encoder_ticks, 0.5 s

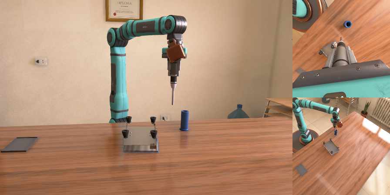R joints 1 -7 98 1 89 51, 580 -8 295, 0 1 -100, 79 61 1, 30. Base. Camera 1427 -802 418, -78 58 -21, 59 80 2
2062,1963,3157,2056,3065,2628,30,0,0,2048

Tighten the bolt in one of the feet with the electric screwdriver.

2190,1956,3186,2048,3043,2500,20,0,0,2048
